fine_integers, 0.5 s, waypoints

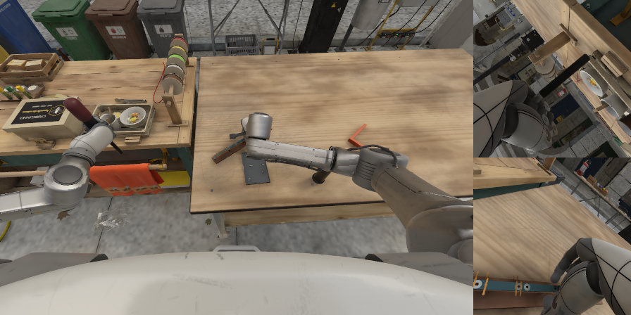R 627 -40 20, 0 -1 -100, 99 14 0, 11, tips 17 32 122, 18 70 123, 7 47 80, -11 43 71. L 520 455 239, 71 70 -8, -70 71 10, 0, tips 24 -69 112, 22 -46 68, 6 -43 69, -10 -41 63. Base. Head 0 58. Camera 124 2 681, 53 0 -85, 0 -100 0
62733,-4013,2039,20640,23648,-82,1075,1656,3162,12214,1828,7026,12349,705,4689,8003,-1097,4331,7141,51956,45481,23858,-5714,15939,6678,0,2363,-6912,11197,2239,-4556,6833,557,-4335,6875,-1011,-4071,6289,0,0,0,1,10132

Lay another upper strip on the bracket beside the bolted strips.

62713,-4022,3184,20640,23649,-78,1081,1689,3107,12219,1843,7011,12354,663,4735,7989,-1097,4332,7155,51942,45463,23905,-5740,15992,6654,0,2435,-7087,11077,2230,-4491,6747,632,-4735,6775,-1094,-4222,6152,0,-6,1,4,10131
